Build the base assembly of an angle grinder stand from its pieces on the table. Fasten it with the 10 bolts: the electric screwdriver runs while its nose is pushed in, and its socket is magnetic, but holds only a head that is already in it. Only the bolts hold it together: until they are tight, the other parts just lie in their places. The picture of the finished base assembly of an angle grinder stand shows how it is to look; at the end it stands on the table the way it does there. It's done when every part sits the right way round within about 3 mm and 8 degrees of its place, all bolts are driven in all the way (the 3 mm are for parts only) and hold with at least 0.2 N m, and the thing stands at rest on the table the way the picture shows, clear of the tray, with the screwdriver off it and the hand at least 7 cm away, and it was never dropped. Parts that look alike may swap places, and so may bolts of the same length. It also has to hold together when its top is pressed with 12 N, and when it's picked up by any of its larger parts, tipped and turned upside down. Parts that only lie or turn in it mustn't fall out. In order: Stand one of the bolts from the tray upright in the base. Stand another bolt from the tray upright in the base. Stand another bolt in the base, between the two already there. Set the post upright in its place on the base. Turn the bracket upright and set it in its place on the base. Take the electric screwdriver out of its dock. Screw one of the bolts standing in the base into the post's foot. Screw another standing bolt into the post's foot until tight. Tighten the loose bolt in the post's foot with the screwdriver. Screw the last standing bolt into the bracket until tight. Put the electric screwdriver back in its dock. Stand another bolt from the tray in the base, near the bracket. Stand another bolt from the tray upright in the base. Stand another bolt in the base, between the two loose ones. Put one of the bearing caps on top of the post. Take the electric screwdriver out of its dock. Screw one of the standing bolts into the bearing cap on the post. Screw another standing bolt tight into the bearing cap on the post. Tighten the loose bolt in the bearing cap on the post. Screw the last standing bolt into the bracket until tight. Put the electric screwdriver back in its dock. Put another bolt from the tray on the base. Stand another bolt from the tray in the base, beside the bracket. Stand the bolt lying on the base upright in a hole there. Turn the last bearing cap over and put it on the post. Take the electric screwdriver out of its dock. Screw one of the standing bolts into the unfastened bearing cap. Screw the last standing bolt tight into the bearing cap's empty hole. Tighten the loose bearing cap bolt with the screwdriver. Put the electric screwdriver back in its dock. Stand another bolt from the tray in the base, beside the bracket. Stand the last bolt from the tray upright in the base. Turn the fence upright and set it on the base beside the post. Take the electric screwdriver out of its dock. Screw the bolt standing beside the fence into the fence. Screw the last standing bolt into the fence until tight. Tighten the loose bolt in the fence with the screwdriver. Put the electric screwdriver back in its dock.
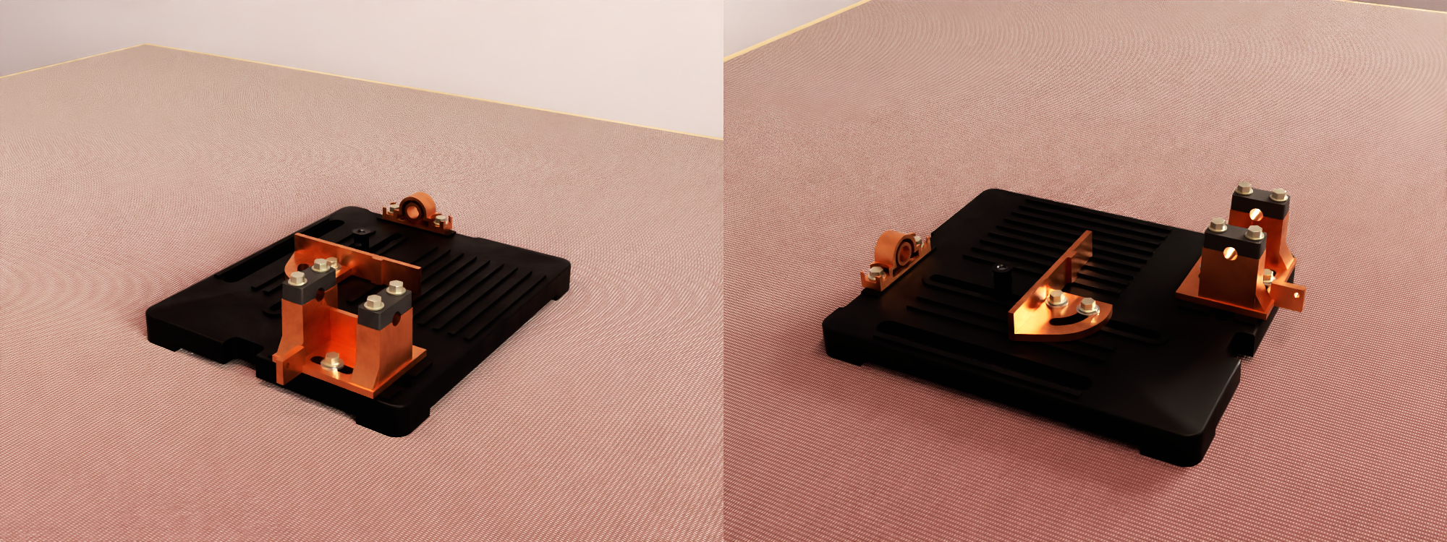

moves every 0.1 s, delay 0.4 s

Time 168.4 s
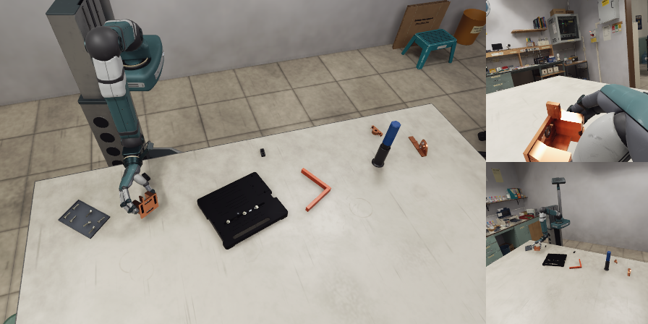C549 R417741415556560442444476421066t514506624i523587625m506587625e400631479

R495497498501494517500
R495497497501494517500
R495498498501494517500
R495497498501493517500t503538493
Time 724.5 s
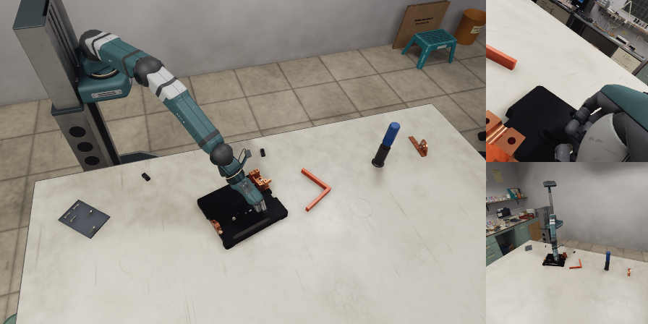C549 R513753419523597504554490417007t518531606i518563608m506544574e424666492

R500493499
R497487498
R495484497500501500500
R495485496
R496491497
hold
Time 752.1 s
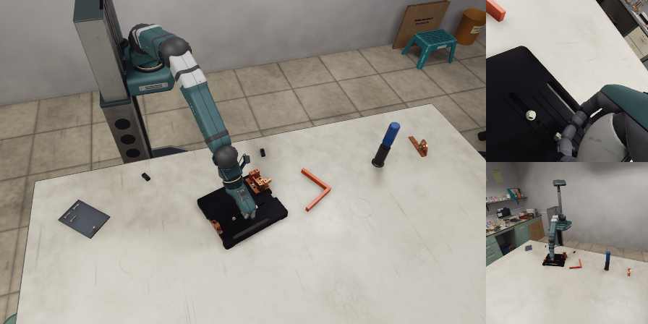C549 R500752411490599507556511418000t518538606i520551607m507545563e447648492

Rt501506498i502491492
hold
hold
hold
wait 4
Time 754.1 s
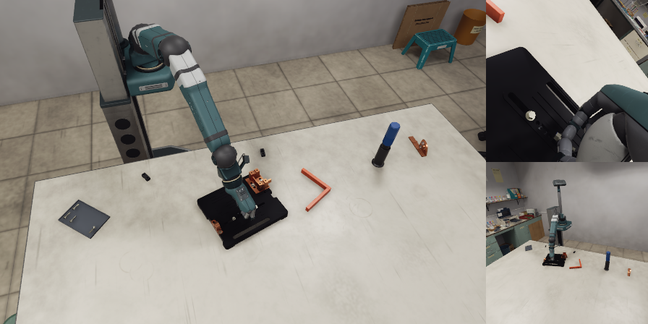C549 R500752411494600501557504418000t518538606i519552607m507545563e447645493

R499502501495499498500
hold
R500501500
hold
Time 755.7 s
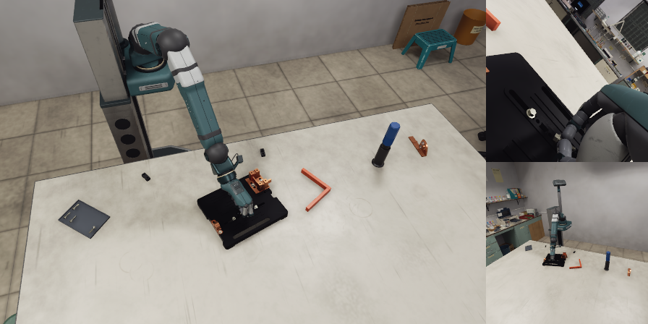C549 R500753411505598480558481421000t518536606i519554607m507545563e446643494

Rm499500506
hold
hold
Rm500500501
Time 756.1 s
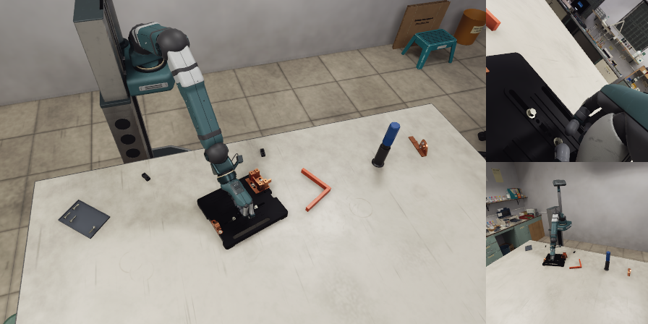C549 R500753411505598480558481421006t518532606i518562607m507544569e446643494

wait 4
R500498500
R500496500
R500490500
R501485500
R501483500
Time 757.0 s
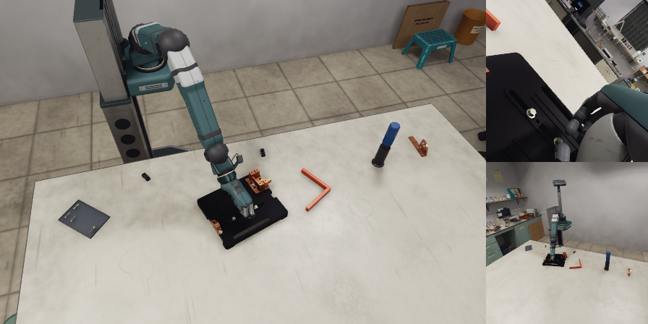C549 R500753411505598480558481421006t518532606i518563607m506543574e446643494

R500487500
R500491500
hold
hold
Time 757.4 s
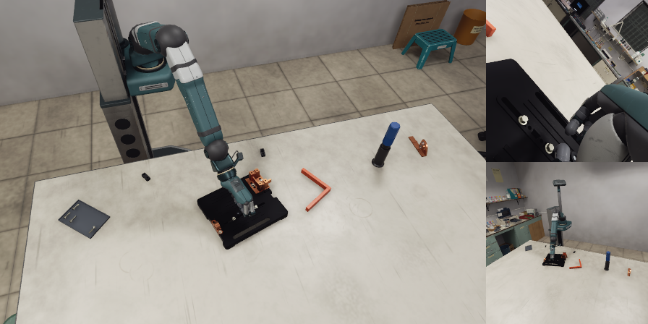C549 R500747411505598480558481421006t518532606i518563607m506543574e445639495

hold
hold
hold
hold
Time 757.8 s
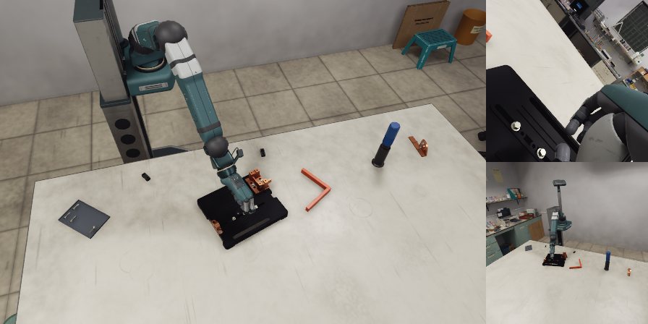C549 R500745411505598480558481421007t518532606i518563607m506543574e445638496

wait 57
Rt499499500
Rt500498502i499502503m500500502
Rt500490511i498512513m499500514
Rt501476518i500527518m499515537
Rt500464515i505534513m499547547
Rt500468507i506527505m500560536
Rt497480500m501542516
Rt497490498i503508498m501524501
Ri502504499m501510500
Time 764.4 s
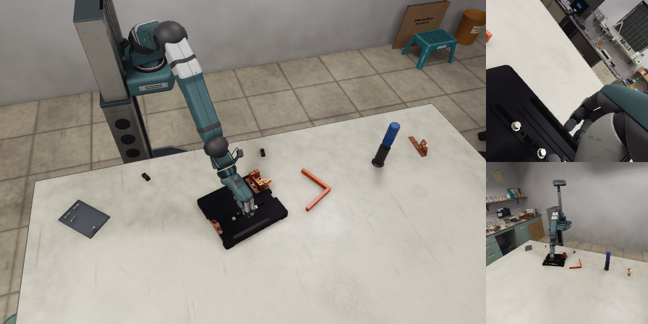C549 R500745411505598480558481421048t519510623i518589625m505556610e445638496

hold
hold
Rm500501500
hold
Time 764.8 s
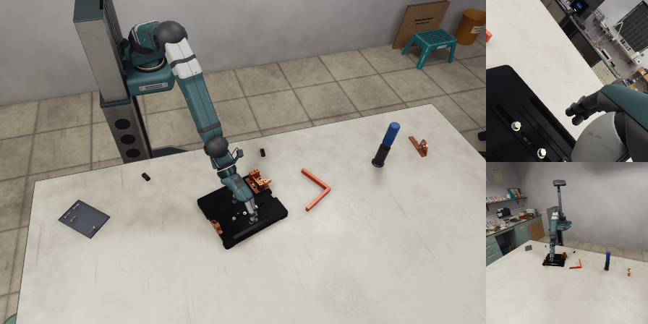C549 R500745411505598480558481421096t516489623i523605624m506603625e445638496

hold
R500499500t500503501i500497501m500497499
R499498500
R499496500t500510502i500492501m500492500
R500492500
R500488500t500514500i500488500m500487500
R500486500t500511500i500489500m500488500
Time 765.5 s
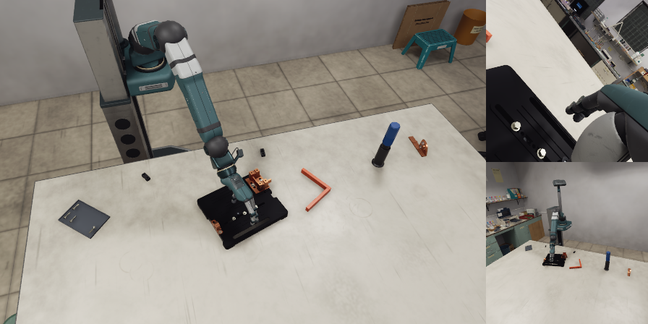C549 R500745411505598480558481421096t515490623i524604625m506604625e445638496

R499485500t500510500i500489500m500488500
R500486500t500512500i500489500m500488500
R500488500t500512500i500489500m500488500
R500492500t500510500i500489500m500488500
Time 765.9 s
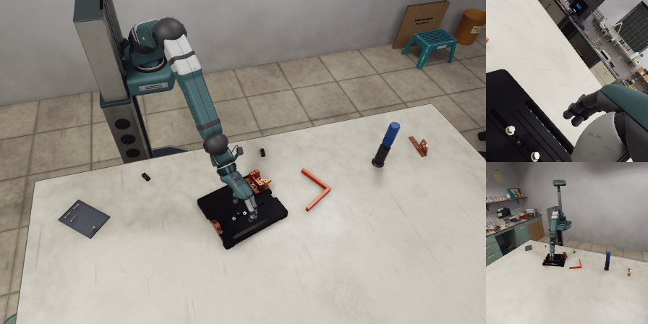C549 R500740411505598480558481421070t516505625i524590626m506590625e444635497

R500495500t500509500i500488500m500488500
Rt500509500i500495500m500495500
Rt500503500i500494500m500495500
Rt500504500
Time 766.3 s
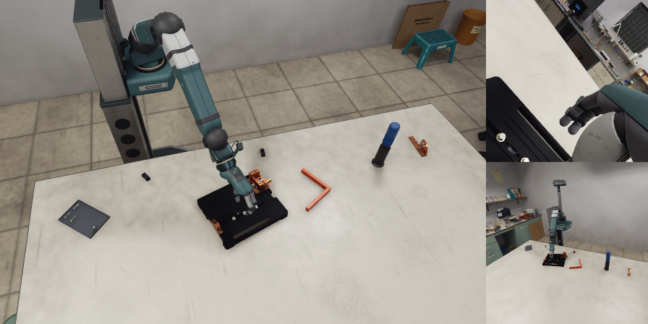C549 R500736410505598480558481421047t516516625i524578626m506577625e443632499

Rt500504499i500496499m500496499
Rt501516496i499492498m500492497
Rt500501500i500499500m500499500
hold
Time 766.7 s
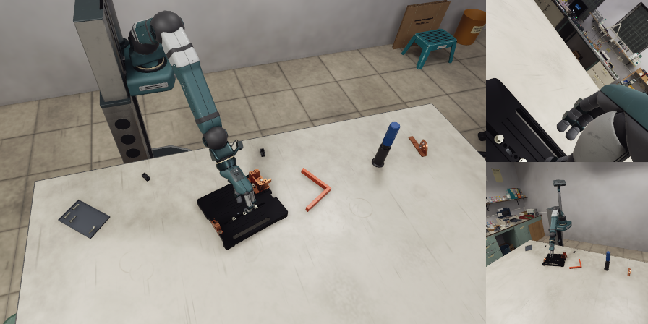C549 R500735410505598480558481421032t516523625i524570626m506570625e443632499

R498499499 B500500495
R491499494500502500500 B500500481
R480500486500504500500i500501500 B500500465
R471501480500506500500 B500500456
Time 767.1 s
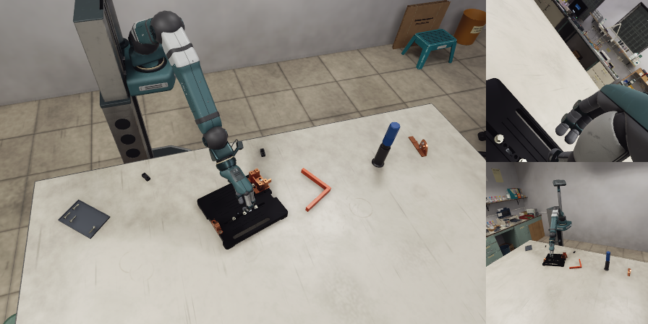C549 R500735410505598480558481421023t516528624i523567625m506566625e443632499

R475500485500505500500 B500500462
R493499497500501500500 B500500478
R517499509500497500500 B504500494
R529500515500495500500 B512500501
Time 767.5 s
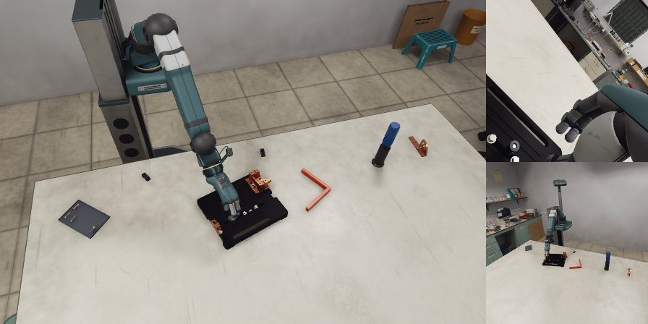C549 R481736398502598480547481414028t515525625i524568625m506568625e435632493

R526500514500495500500 B522500501
R516500509 B532500500
R507500504 B541500500
B550500501
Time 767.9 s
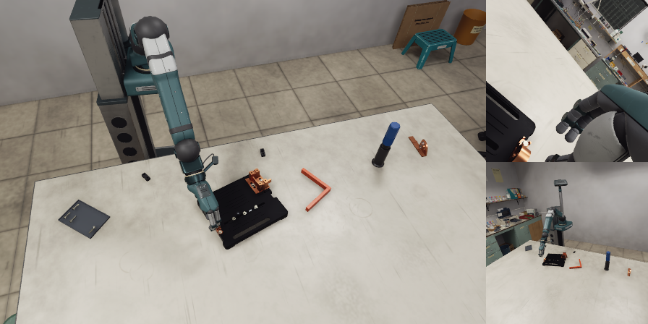C549 R479735396502598480545481413028t515525625i524568625m506568625e436632493

B557500501
B563500500
B567500500
R500500500 B571500500
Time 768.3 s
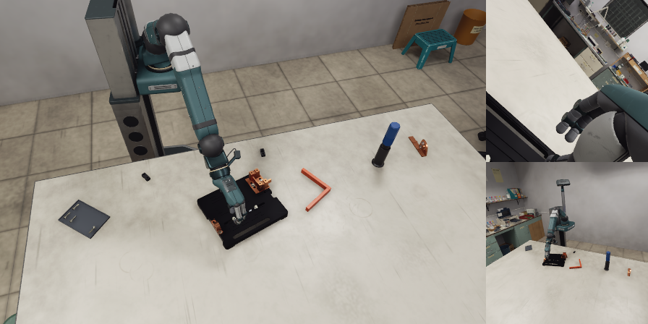C549 R499735401503598480548481414028t515525625i524568625m506568625e453632496

B572500500
B572500500
B571500500
B568500500
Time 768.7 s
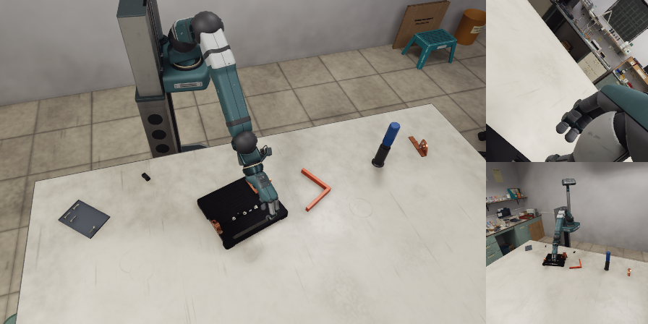C549 R530735405503598480548481414028t515525625i524568625m506568625e480632499

B564500500
B558500500
B551500500
B543500500
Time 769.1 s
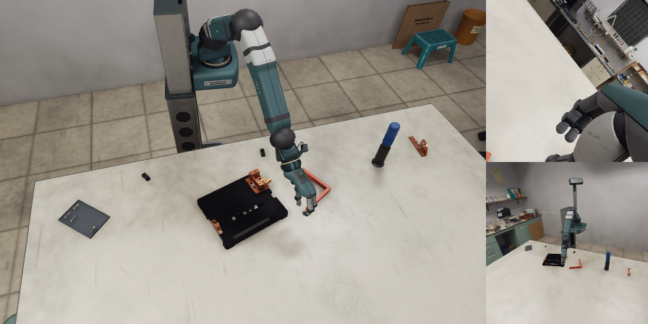C549 R555735408503598480548481414028t515525625i524568625m506568625e509632503

B534500500
B524500500
B513500500
B504500498
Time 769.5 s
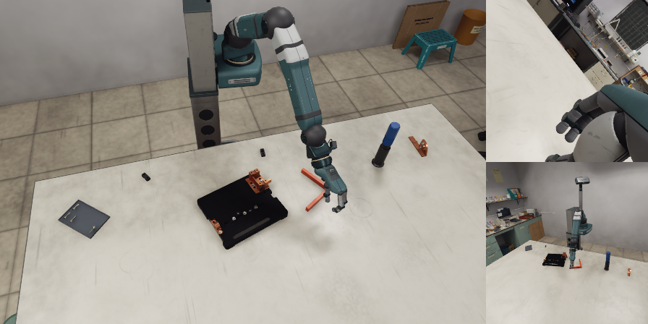C549 R577735411502598480548481414028t515525625i524568625m506568625e531632506

R496499498 B500500492
R490500494500502500500 B500500482
R483500490500503500500 B500500471
R476500488500504500500 B500500461
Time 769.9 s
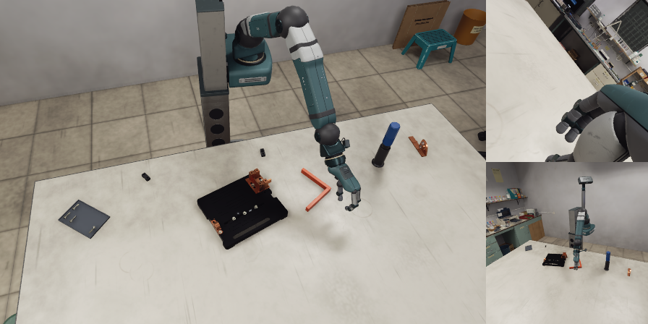C549 R583735412502598480548481414028t515525625i524568625m506568625e537632507

R472499488500505500500 B500500452
R472500489500505500500 B500500443
R474500490500504500500 B500500436
R475500492500504500500 B500500429
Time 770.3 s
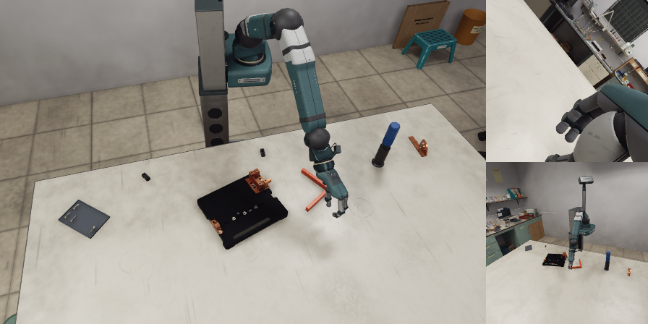C549 R565735403500598480538481409028t515525625i524568625m506568625e530632502

R478500495500503500500 B500500424
R480500498500503500500 B500500419
R483500499500503500500 B500500416
R487500500 B500500415
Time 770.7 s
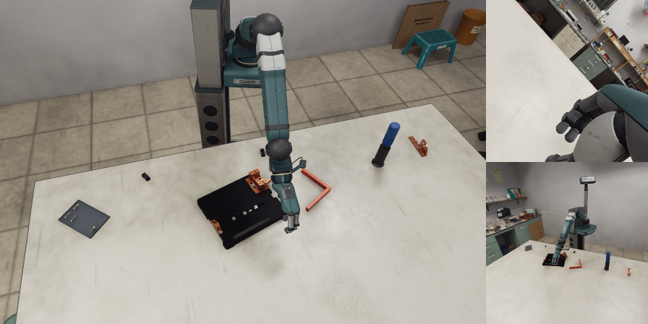C549 R523735390495598480515481403028t515525625i524568625m506568625e512633496

R491500500 B500500414
B500500416
B500500417
R503499500 B500500421
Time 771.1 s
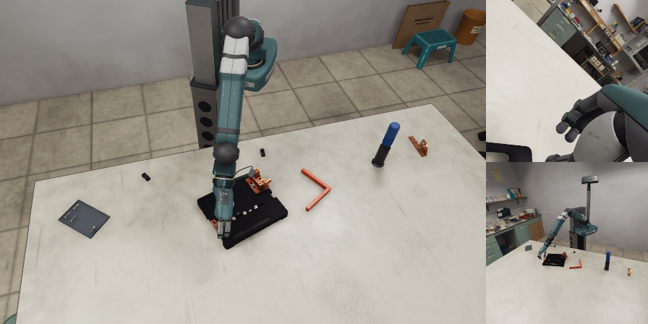C549 R472735389490598483488482402028t515525625i524568625m506568625e491633493

R507499498499499500500 B500500426
R512500496499498500500 B500500433
R515500494500497500500 B500500439
R517500493500497500500 B500500447
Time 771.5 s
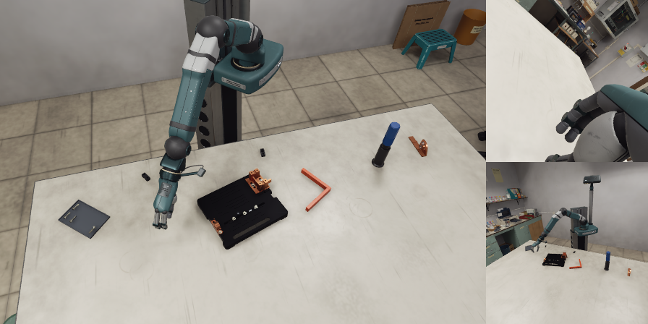C549 R429735399486598486465482408028t515525625i524568625m506568625e473633496

R519500491500497500500 B500500456
R522500489500496500500 B500500466
R525500487500495500500 B500500476
R527500486500495500500 B500500486
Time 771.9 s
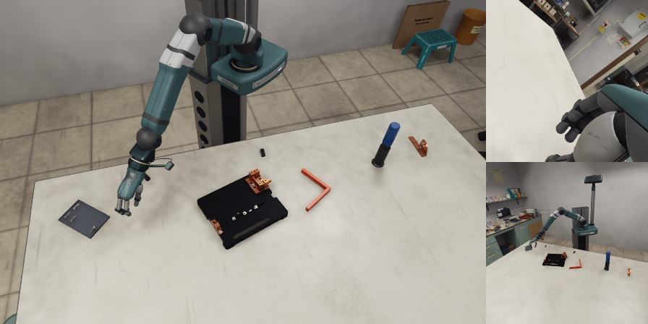C549 R405735410484598487452481414028t515525625i524568625m506568625e462633499

R527499485500495500500
R525499486500496500500
R519500490500497500500
R512500494500498500500
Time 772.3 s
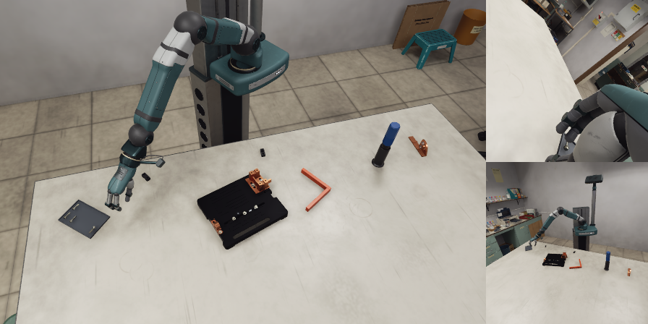C549 R403735411484598488451481415028t515525625i524568625m506568625e461632500

R506500498
hold
R501500500
hold
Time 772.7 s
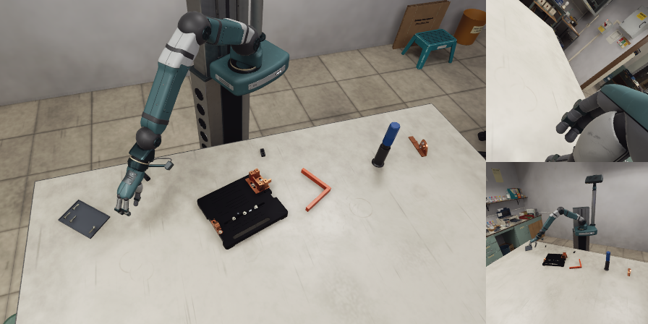C549 R410735407484598487455481413028t515525625i524568625m506568625e464632498

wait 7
R500500502
R498501507500501499500
R496502515501503498500
R493503527502504497500
R491505537503506497500
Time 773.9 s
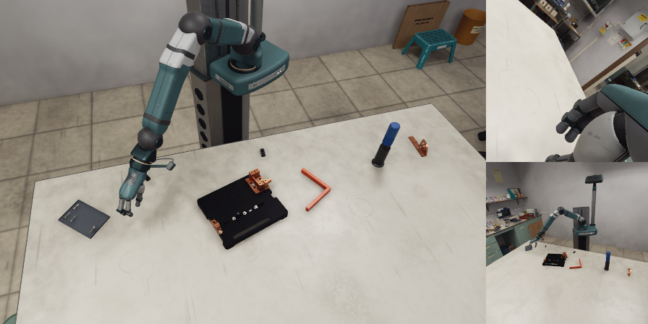C549 R411735407484598487455481413028t515525625i524568625m506568625e464631498

R490506545503507496500
R490507549503508495500
R491507551503509495500
R493508550503509495500
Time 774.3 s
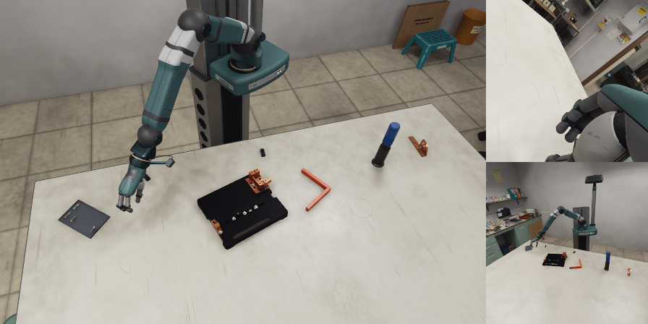C549 R409736415486598489451484414028t515525625i524568625m506568625e463628501

R495509550503509495500
R497509547503508495500
R499508543503507495500
R499507536503506496500
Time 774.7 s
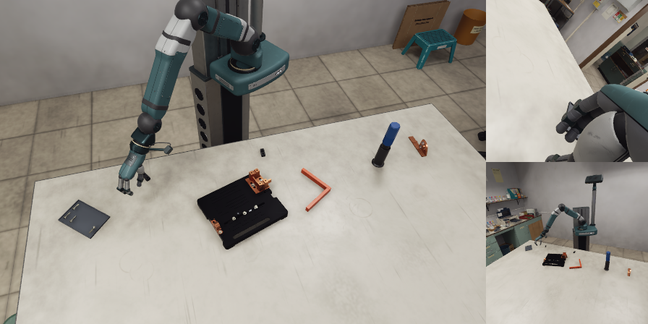C549 R406739435492599494440490421028t515525625i524568625m506568625e461622509

R498505526502505497500
R498503515
R499502507
hold
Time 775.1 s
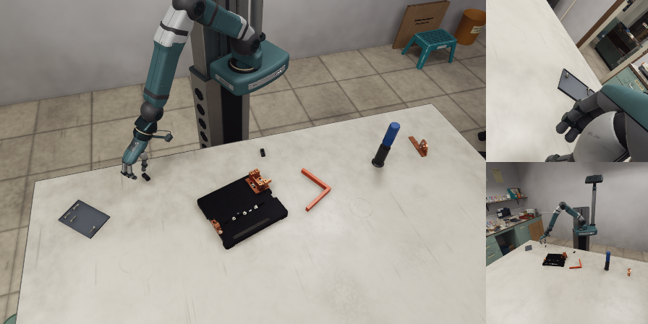C549 R406743455498600498430498428028t515525625i524568625m506568625e459619515

hold
hold
hold
hold
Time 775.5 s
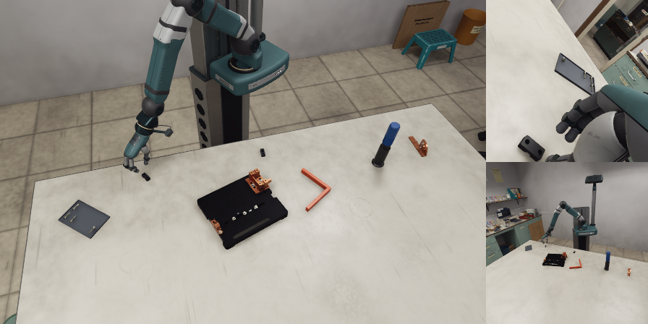C549 R406744459500600499429499430028t515525625i524568625m506568625e458618516

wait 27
R502502498
R504506496501499499500
R506512493
R506517492501499499500
R505519494500499499500
R502518497
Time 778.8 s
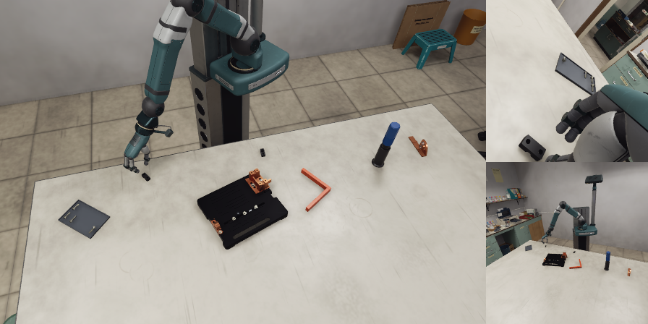C549 R406745458500600500429500430028t515525625i524568625m506568625e458619515

R501515499
R500511500
hold
R500502501
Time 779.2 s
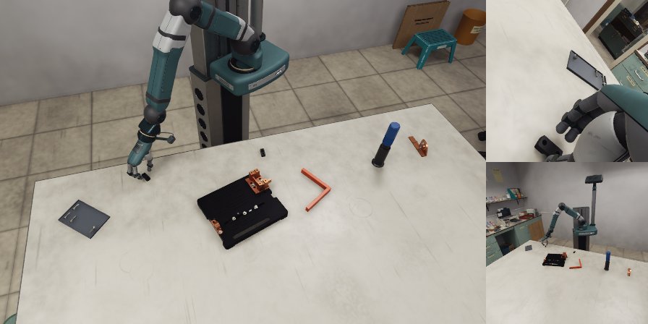C549 R408752456501600501430501429028t515525625i524568625m506568625e456624511

hold
hold
hold
hold
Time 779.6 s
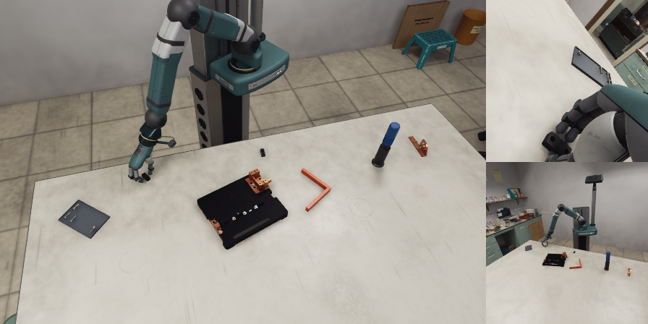C549 R408755456501600500430501429028t515525625i524568625m506568625e455626510

Rt499500500
Rt500506500i500495500m500495500
hold
Rt500506500i500495500
Rt500505500i500494500m500495500
Rt500506500i500495500m500495500
Ri500494500
Rt500502500i500494500m500495500
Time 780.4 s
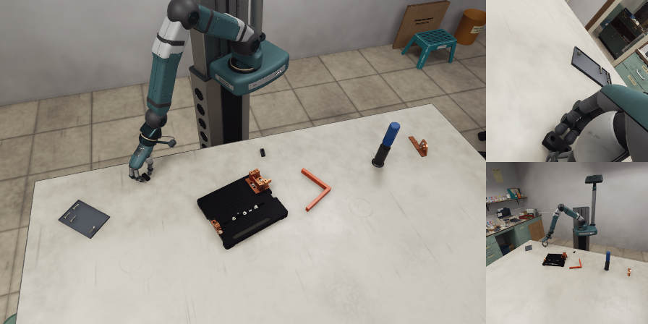C549 R408755456501600500430501429019t515530625i524564625m506563625e455626510

Rt500505498i500498499m500499499
Rt500510497i499497498m500497498
hold
Ri499496499m500496499
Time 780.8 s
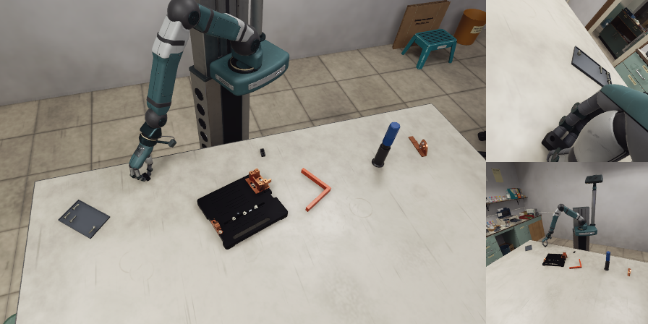C549 R408755456501600500430501429013t515531626i524559626m506559626e455625510

Rt501510498
hold
Rm500496498
hold
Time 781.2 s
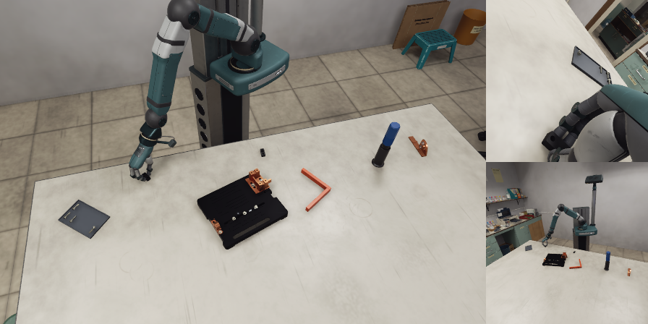C549 R408755456501600501430501429012t515533625i524560625m506559625e455626510

hold
hold
hold
hold
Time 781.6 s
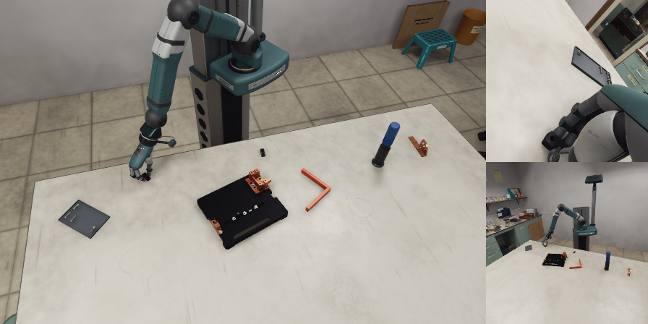C549 R408755456501600501430501429012t515533625i524560626m506559625e455625510

R500500499
R500496499
R500490500t501509497
R500482500
R499476500
R499478499
R500484500
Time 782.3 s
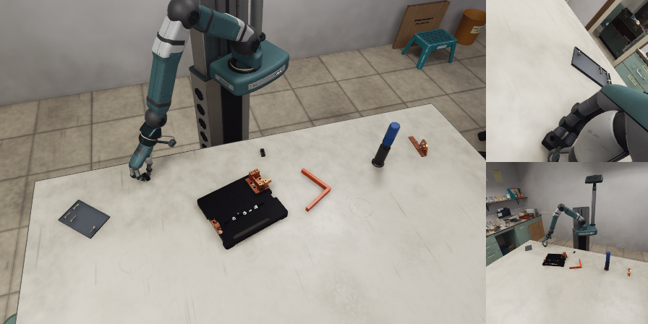C549 R408753456501600500430501429012t515533625i524560626m506559625e456624511

R500492501
hold
R500500500
hold
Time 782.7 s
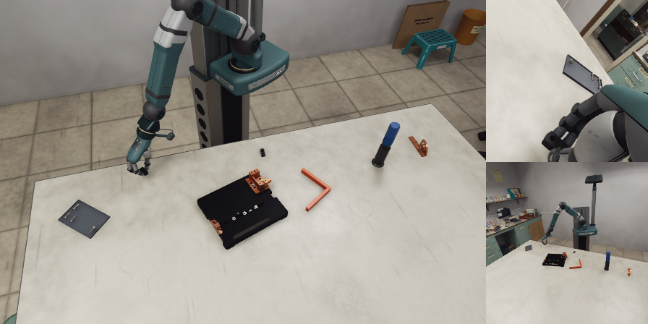C549 R408745456501600500430501429012t515533625i524560626m506559625e459619514

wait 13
R502499498
R504499494500498500500
R510497486500496500500
R516495479500494500500
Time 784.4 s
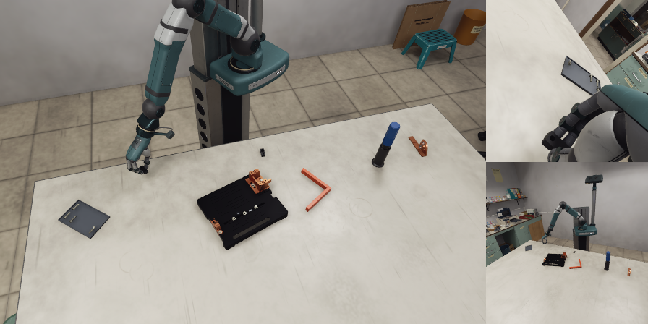C549 R408745456501600500430501429012t515533625i524560626m506559625e459618514

R521493472500493500500
R525493467500492500500
R528494465500491501500
R530495464499490501500
